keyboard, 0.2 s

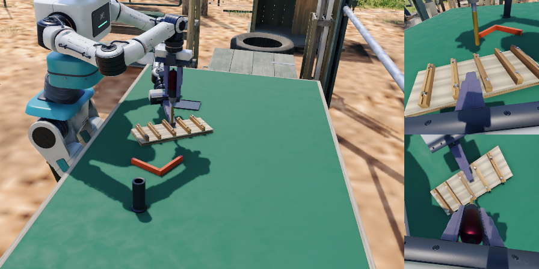R -73 640 1526, 0 100 1, 97 0 -24, 33. L -74 808 1605, 30 45 -84, -94 0 -34, 0. Base. Camera 1598, 3 47 88, 100 -6 0

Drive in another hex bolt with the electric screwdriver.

R> f1 w1 x33
